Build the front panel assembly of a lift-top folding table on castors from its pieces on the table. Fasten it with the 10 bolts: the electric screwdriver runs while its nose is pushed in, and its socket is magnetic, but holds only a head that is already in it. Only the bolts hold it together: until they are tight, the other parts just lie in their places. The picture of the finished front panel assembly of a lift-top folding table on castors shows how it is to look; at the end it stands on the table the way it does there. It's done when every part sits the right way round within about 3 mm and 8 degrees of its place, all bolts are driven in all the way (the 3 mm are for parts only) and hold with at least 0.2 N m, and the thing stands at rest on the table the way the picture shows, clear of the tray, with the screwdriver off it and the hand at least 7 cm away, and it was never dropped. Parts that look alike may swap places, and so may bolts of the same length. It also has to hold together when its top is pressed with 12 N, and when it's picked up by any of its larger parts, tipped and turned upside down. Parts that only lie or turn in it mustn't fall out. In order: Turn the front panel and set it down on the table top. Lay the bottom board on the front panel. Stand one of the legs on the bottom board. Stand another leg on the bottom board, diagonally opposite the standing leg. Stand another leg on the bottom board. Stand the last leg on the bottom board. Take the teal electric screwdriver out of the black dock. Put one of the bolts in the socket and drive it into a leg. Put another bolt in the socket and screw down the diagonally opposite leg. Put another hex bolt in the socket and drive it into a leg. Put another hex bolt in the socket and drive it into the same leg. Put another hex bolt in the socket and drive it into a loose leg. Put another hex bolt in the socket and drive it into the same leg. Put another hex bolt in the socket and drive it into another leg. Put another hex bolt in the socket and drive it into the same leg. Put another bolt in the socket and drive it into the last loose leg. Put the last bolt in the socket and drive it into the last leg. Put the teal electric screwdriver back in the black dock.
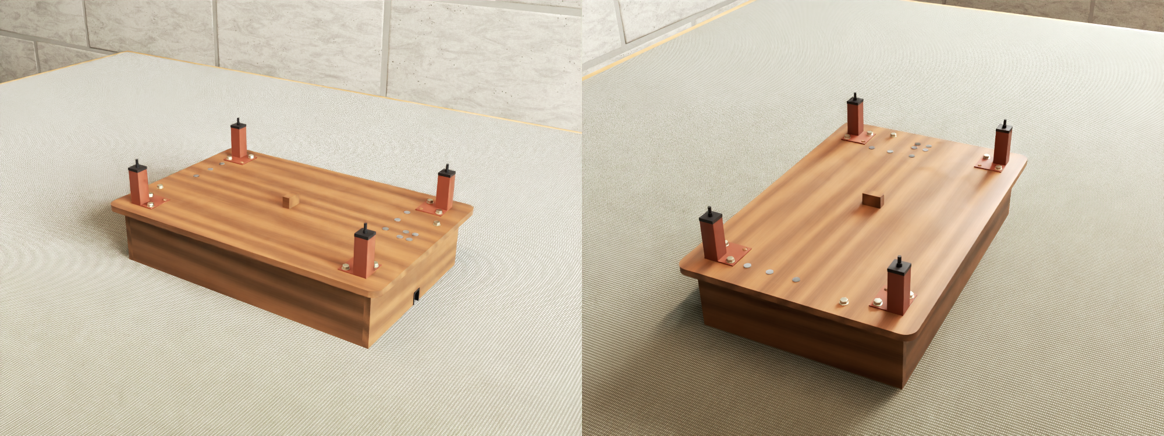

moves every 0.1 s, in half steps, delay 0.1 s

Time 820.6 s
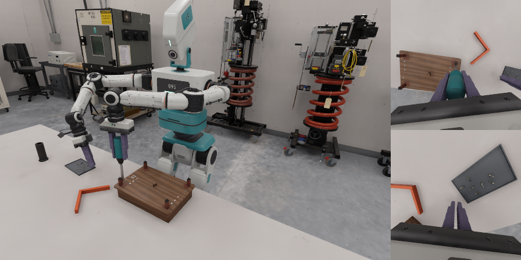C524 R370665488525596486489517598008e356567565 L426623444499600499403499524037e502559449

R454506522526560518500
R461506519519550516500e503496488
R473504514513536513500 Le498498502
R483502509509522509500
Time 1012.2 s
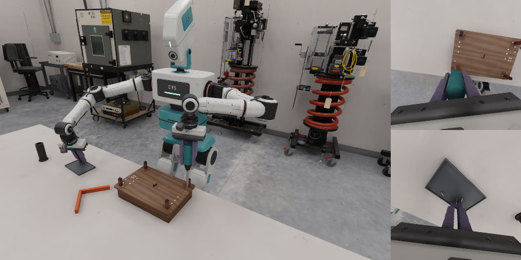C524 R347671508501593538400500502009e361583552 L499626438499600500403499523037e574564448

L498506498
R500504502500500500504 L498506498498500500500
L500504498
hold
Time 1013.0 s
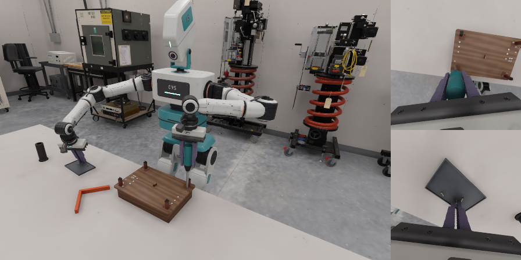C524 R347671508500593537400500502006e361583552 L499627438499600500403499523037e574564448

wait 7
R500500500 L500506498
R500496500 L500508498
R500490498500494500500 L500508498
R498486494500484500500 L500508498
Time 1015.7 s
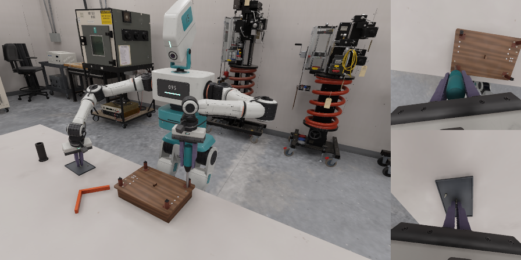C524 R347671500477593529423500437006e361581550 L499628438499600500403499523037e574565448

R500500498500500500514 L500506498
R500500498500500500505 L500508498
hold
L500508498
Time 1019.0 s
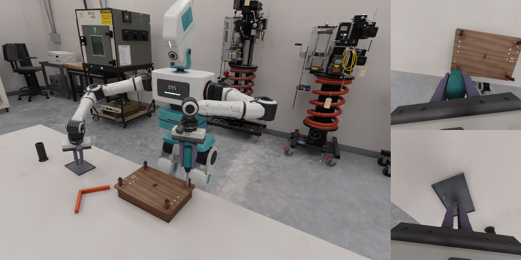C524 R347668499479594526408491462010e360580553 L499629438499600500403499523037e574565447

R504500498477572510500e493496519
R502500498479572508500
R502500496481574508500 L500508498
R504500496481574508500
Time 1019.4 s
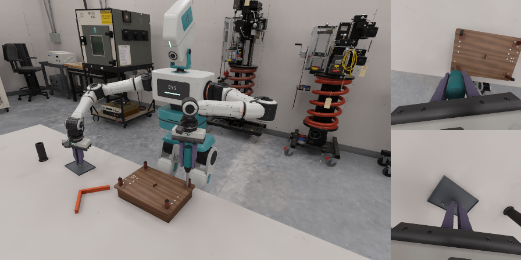C524 R348667499484597520403481516010e359580557 L499629438499600500403500523037e574565447

R504500496482574505500
R502500496482574503500 L500508498
R504500496484576503500
R504500496486576503500
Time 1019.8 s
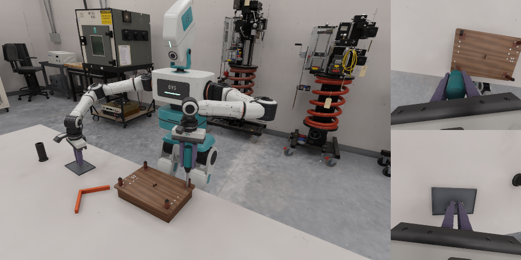C524 R349667498490599514429483568010e358581561 L499629438499600500403500523037e574565447

R504500496486574501500
R504500496486574499500
R504498496488576499500
R504498496490576497500e497496512
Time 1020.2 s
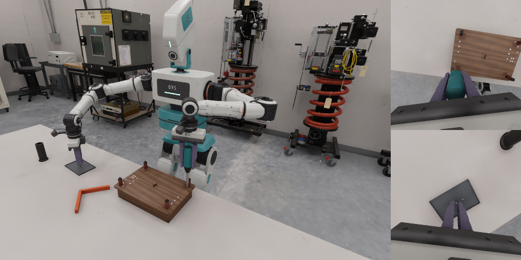C524 R350667497495600506485493599010e358582565 L499629438500600500403500523037e574565447

R502500496490576497500
R502498496492576495500
R502498496492572495500
R502500496494566495500
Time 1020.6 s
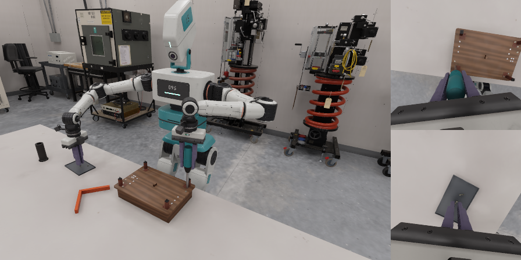C524 R350667496501600500541499591010e357582569 L499629438500600500403500523037e574565447

R504500496496554494500
R502500496498536496500
R502500498498520498500
R500500500500508498500
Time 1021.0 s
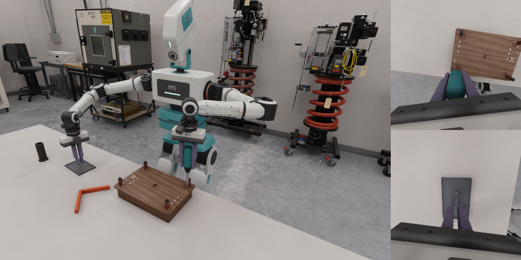C524 R351666495503600497569500572010e357582570 L499629438500600500403500523037e574565447

R500500500
hold
hold
hold
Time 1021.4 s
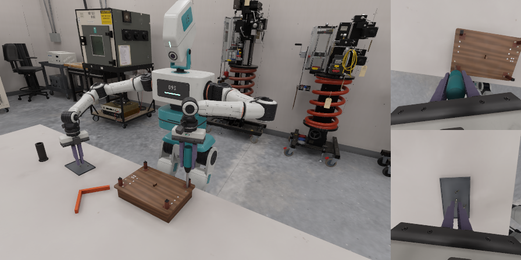C524 R351666495504600496572500570010e357582570 L499629438500600500403500523037e574565447

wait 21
R500504500
R502508498
R504514498
R504520498
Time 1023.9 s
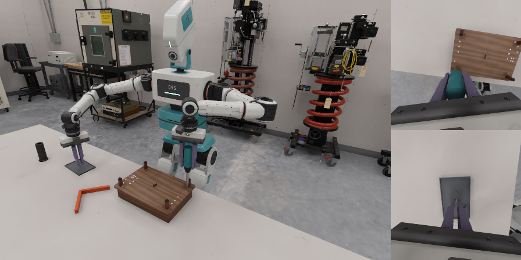C524 R351667495504600496571500570010e357583570 L499629438500600500403500523037e574565447

R504520498
R502516498
R500512498
R500508500
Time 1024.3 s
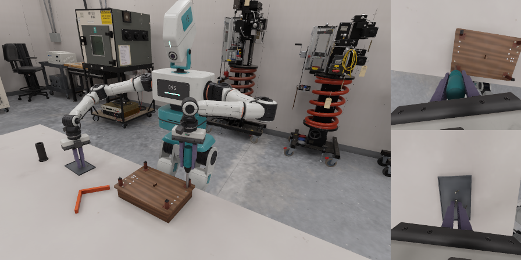C524 R351671495504600497572500570010e358584569 L499629438500600500403500523037e574565447

R500506500
hold
hold
R500504500500500500500
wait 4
R500502500
hold
hold
hold
R500504500
hold
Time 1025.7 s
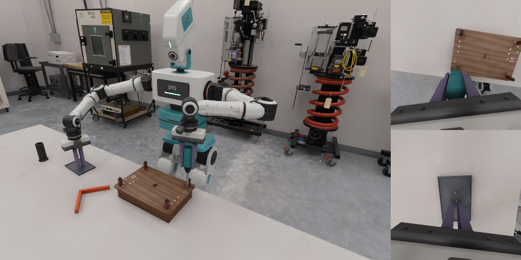C524 R351672495504600496571500570010e358585569 L499629438499600500403499523037e574565447

hold
hold
hold
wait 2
R500504500500500500497
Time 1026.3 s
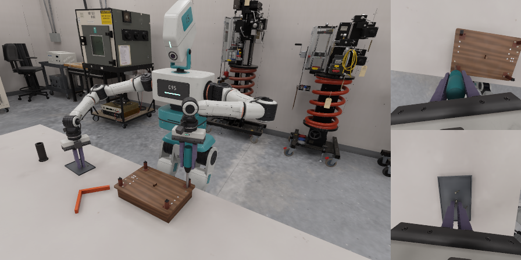C524 R351672495504600496571500570010e358585569 L499629438499600500403499523037e574565447

hold
hold
R500504498500500500497
hold
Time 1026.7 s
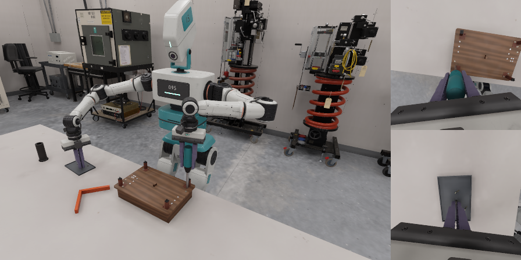C524 R352672495503600496572500570001e358585569 L499629438499600500403499523037e574565447

hold
hold
hold
R500504498500500500504
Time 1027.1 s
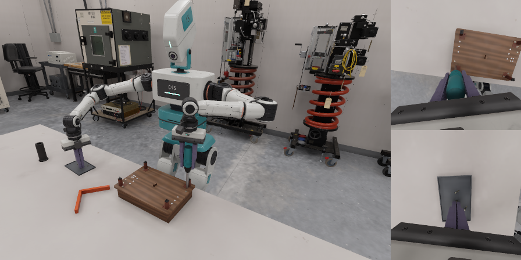C524 R352672495503600496572500570001e358585569 L499629438499600500403499523037e574565447

hold
hold
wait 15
R502500498500498498500
R504492498498496498500
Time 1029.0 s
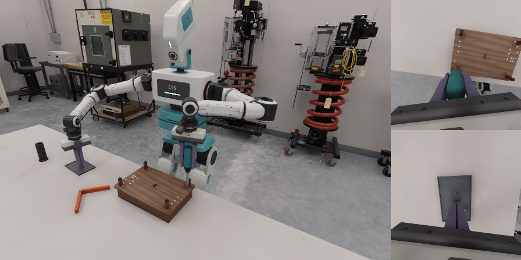C524 R352672495503600496572500570002e358585569 L499629438499600500403499523037e574565447

R511484493496484496500
R523478490491468491500
R537480485485452487500
R548486478479440484500
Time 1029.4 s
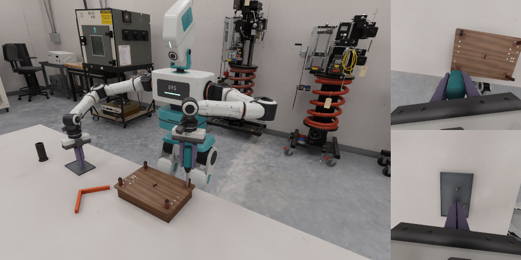C524 R355668493509599492558501581002e358584571 L499629438499600500403500523037e574565447

R554490475475434484500
R554490475471432484500
R554490477467432487500
R554490477465432489500
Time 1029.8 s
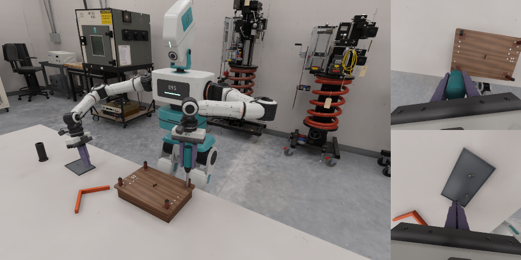C524 R366666489525595483519512597002e358585573 L499629438500600500403500523037e574565447

R556490477461434491500e500508506
R556490477459436491500 Le502496502
R554488477455438494500
R554488477451440494500
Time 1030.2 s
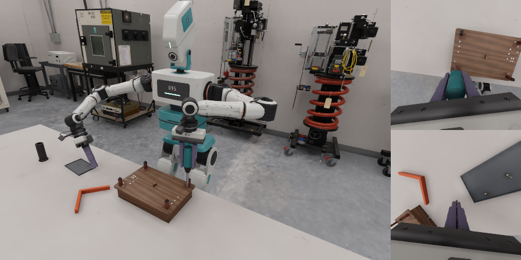C524 R378664484542587473473540587002e358587574 L499629438499600500403500524037e574565448

R554486477450442496500
R552486478448446498500
R552486476444448501500
R552486476440450501500
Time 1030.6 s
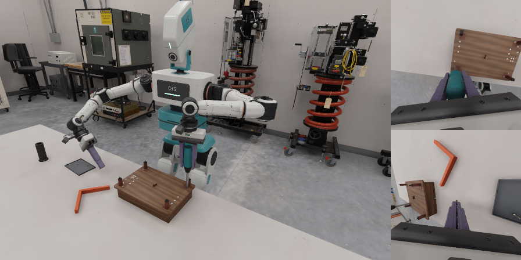C524 R389660480558574465443567548002e359592575 L499629438500600500403500523037e574564448

R552486478438452503500
R552486478438456505500
R552484478436460505500
R552484478434464505500
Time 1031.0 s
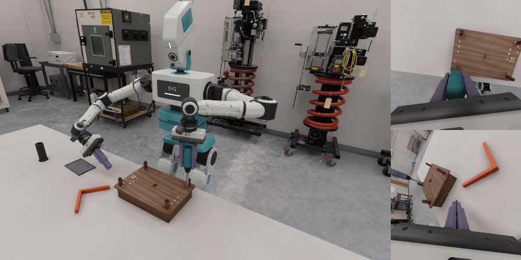C524 R401657475570557458434575491002e362600575 L499629438500600500403500523037e574564448

R553484480430466506500
R551486482428470508500
R551486480429474510500
R551484480429476510500
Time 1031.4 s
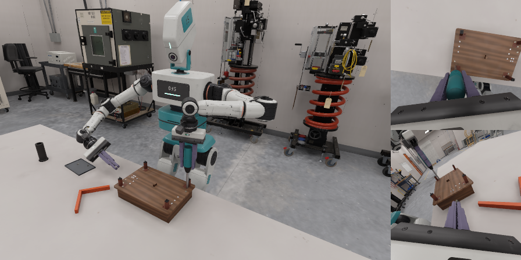C524 R412654470580537452440552440002e367609574 L499629438500600500403500523037e574564448

R552486478433480510500
R554488475440486507500
R560492471456492506500
R567498464474496504500
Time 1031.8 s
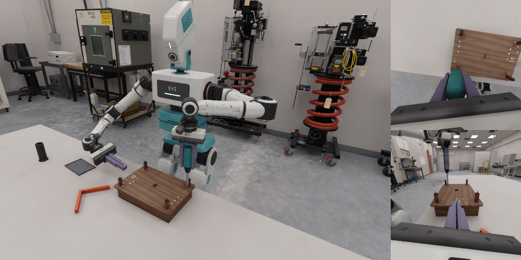C524 R423651465585518451448511415002e375620571 L499629438500600500403500523037e574564448

R571502460e525516466
R571504462498500500500
R562508467
R548510472
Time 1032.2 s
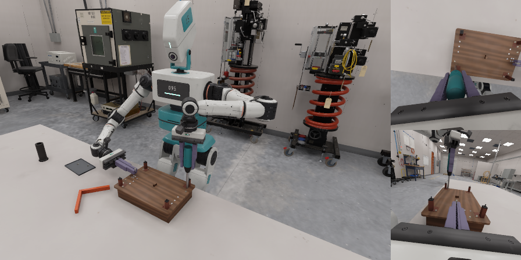C524 R440651456586514450450500413002e383626562 L499629438500600500403500523037e574564448

R530512479
R517516489
R508518495
R504520500
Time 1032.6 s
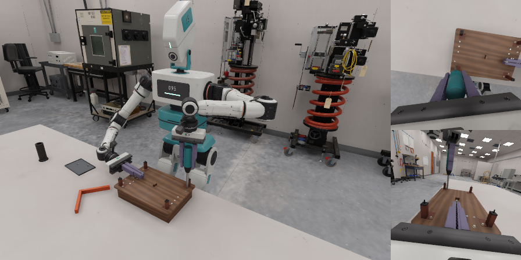C524 R446653453586514450450500414002e386627559 L499629438500600500403500523037e574564448

R502520500
R500524500
hold
R502526500504500506500
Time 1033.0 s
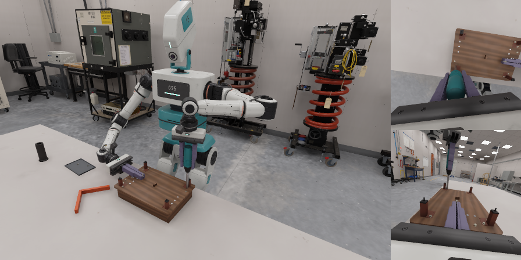C524 R446654452586511450450500413002e387628559 L499629439500600499403500523037e574564448

hold
hold
hold
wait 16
L500504498
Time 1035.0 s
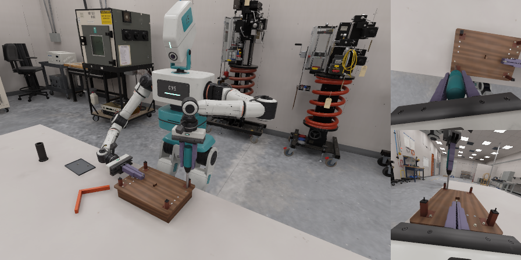C524 R446654452586511450450499413002e387628558 L499629439499600499403500523037e574564448

L500498498
L498488496
L495476492
L487460487
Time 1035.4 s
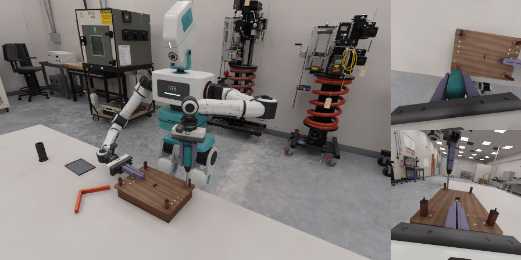C524 R446654452586511450450499413002e387628559 L499627438500600500403500523037e574564448

L477456486
L459460491
L444470503
L427482518
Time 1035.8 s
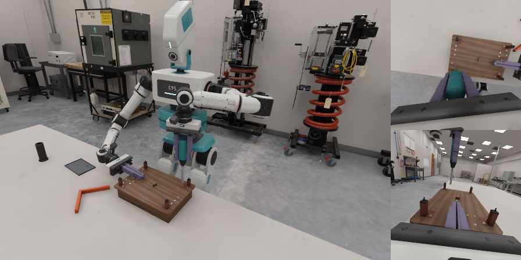C524 R446654452586511450450499413002e387628559 L492618437499600499403500523037e568560445

L414490529
L410496533
L411498535
L409498538
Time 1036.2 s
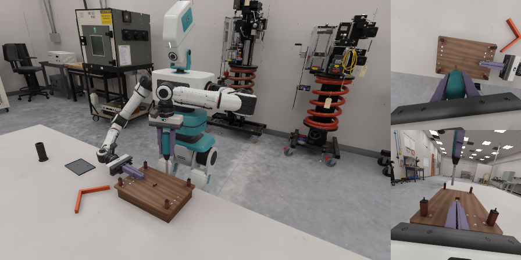C524 R446654452586511450450499413002e387628558 L471616445500600499403500523037e546558440

L409498538
L413500535
L420502531
L440508521
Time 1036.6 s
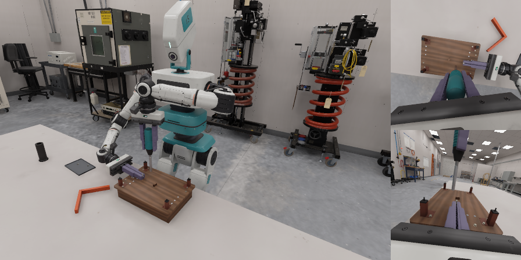C524 R447654452586511450450499413002e387628558 L454616452500600499403500523037e530557441

L461512511
L482512503
L496510500e498498500
hold
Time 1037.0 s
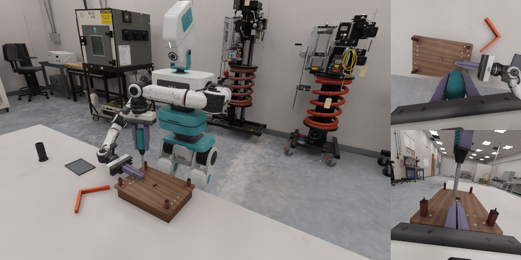C524 R447654452586511450450499413002e387628558 L447618455499600499403500523037e521557442

hold
hold
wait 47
L500500496
L499502492
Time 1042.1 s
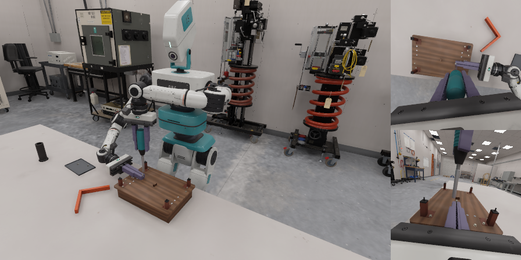C524 R447654452586511450450499413002e388628558 L447619455499600499403500524037e521557442

L499506488
L497508486
L497510486
L499508492
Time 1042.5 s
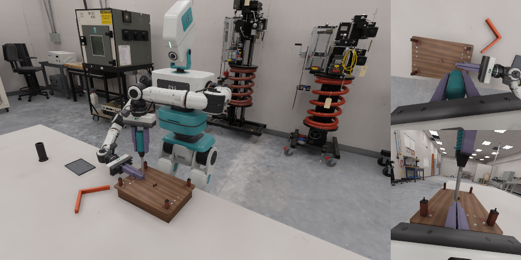C524 R447654452586511450450499413002e388628558 L446620453499600499403500523037e521558442

R502524500 L500508496
L500512496
L500514498
L502514498
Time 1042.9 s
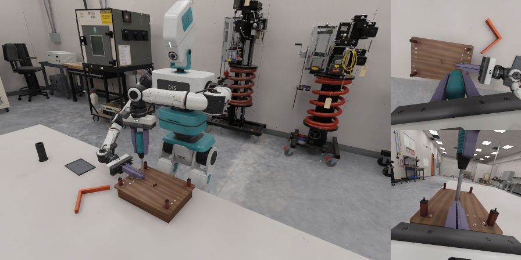C524 R447654452586511450450499413002e387628558 L446621452499600499403499523037e521558442

L502514496
hold
hold
R500524500504500506504 L500506498
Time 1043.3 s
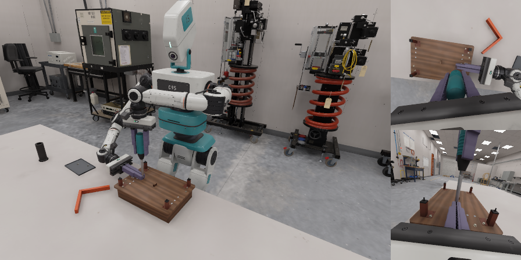C524 R447654452586511450450499413002e387628558 L446622452499600499403499523037e521559442

L500502500
L500500498
L500500498
hold
hold
